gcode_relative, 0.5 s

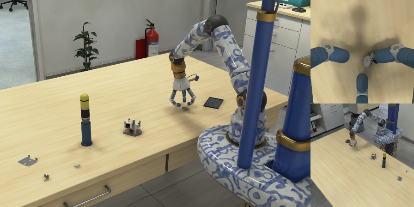R 528 -90 24, -15 -15 -98, -71 70 0, 40, tips 0 -28 133, 24 14 133, -24 14 133. Base. Camera -785 1140 884, 71 -56 -43, -61 -79 3

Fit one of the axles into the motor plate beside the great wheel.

G91 G1 X-0.4 Y0.2 Z-4.4 A0.0 B0.0 C0.0 S40.0
